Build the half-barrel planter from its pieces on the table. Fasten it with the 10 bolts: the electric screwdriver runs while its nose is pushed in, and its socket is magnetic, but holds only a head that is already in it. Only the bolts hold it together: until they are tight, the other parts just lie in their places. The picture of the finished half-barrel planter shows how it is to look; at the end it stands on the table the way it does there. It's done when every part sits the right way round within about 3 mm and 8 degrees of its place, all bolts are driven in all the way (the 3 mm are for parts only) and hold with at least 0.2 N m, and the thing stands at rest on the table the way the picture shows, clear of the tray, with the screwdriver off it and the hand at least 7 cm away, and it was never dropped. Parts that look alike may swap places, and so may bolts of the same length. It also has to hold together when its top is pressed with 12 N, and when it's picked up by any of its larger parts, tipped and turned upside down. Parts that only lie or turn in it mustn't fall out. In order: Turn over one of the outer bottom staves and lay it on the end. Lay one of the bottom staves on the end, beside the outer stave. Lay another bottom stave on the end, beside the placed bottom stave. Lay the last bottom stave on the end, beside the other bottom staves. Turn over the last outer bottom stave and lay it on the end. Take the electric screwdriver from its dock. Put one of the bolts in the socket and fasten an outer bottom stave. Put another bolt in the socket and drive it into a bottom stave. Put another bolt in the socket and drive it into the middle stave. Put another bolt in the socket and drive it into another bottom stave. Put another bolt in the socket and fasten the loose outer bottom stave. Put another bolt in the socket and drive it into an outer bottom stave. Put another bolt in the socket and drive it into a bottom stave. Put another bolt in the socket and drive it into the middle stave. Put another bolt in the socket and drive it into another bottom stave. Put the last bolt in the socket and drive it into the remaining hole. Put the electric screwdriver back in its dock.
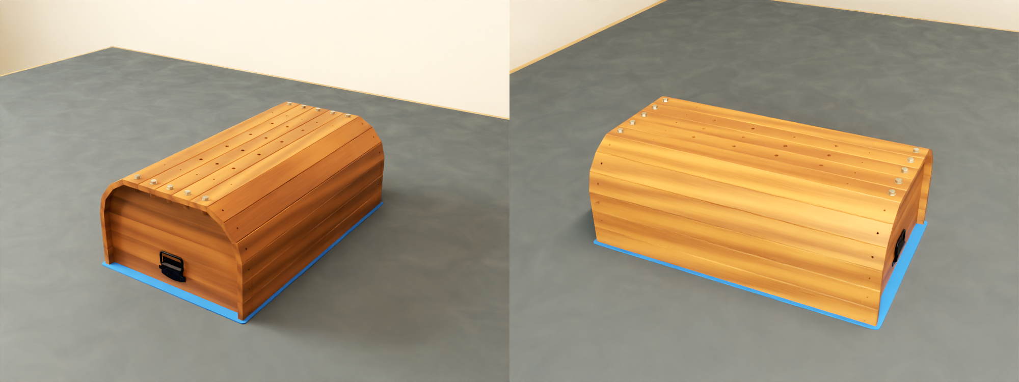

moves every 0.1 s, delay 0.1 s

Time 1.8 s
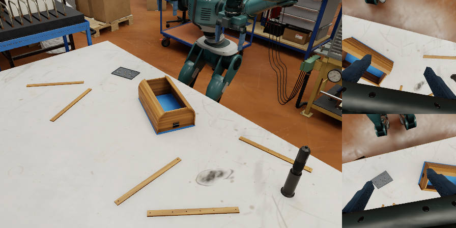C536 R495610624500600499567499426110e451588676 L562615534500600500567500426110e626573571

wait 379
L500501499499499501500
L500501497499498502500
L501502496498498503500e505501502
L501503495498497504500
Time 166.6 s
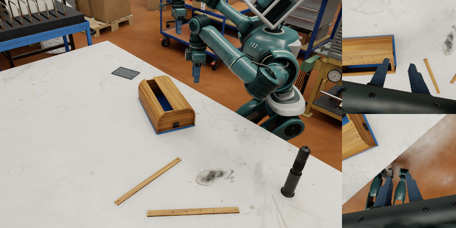C536 R511635616504599484477516596027e562606673 L526635495500600500507500400040e574610447

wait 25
L500500499500499500500
L500501497500495500500e504497499
L500503494500488500500
L499505489500479500500e509499495
L499508484500471500500
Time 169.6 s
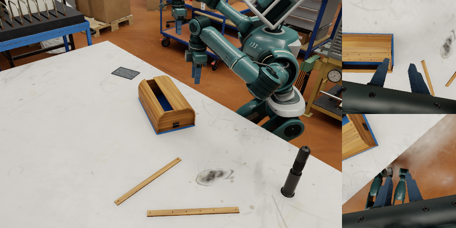C536 R511635616504599484477516596027e562606673 L526636494500600500515500401040e575610446

L499510479500464500500
L500513476500459500500
L499513473500454500500
L499513473500452500500e515509491
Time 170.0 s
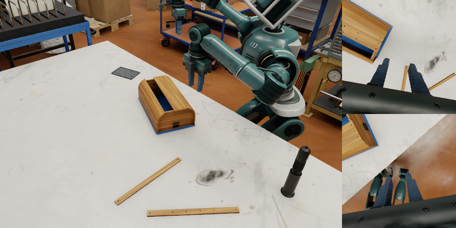C536 R511635616504599484477516596027e562605673 L525640486500600500561500421040e580613443

L499512473499451500500
L499511474499451500500
L499511474500452500500
L499511474500453500500
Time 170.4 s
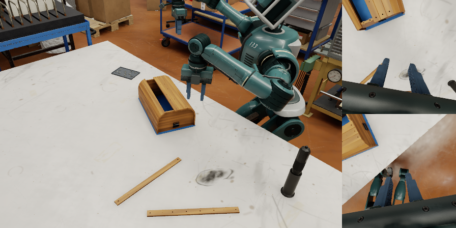C536 R511635616504599484477516596027e562606673 L525645474500600499599500487040e585617439

L499511473500453500500
L499511472499452500500
L499511472499451500500e511506496
L500510472499450501500
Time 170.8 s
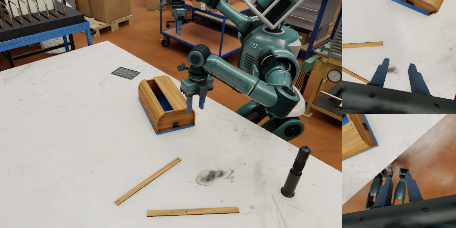C536 R511635616504599484477516596027e562606673 L525650462500600499584500554040e589621437

L500509472500450501500
L500510472500450500500
L499511471500450500500
L499511471499451500500
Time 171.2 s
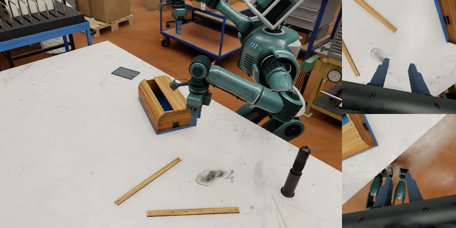C536 R511635616504599484477516596027e562606673 L525654451500600499527500596040e593624435

L499510472499453500500
L498509474500454500500
L498510474500453500500
L499510473499451500500e503500499
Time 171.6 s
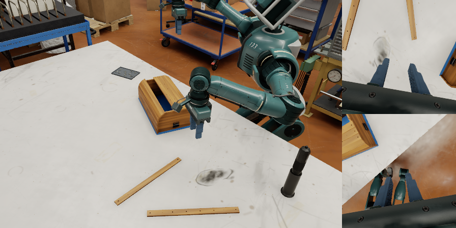C536 R511635616504599484477516596027e562606673 L524658439501600500460500592040e595627435

L499510472499450500500
L498510473500451501500
L498511474500453500500
L498511475500454500500
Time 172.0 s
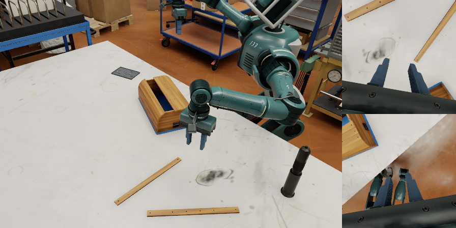C536 R511635616504599484477516596027e562605673 L523663427501600500410500543040e595627434

L499512474499453500500
L499514473499451500500
L498515473500451500500
L498516473500451500500
